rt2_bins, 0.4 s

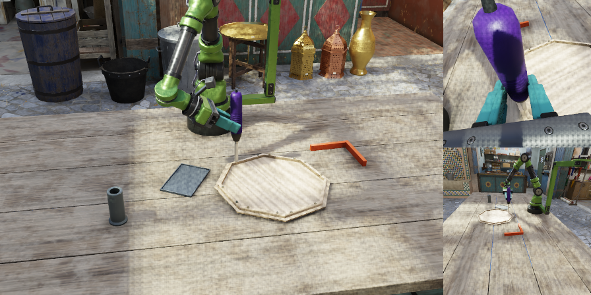R 287 26 907, -3 86 -51, 100 4 0, 33. Camera 1481 -205 1527, -86 14 -50, 16 99 1

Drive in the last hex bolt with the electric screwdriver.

0 128 128 128 128 128 128 254
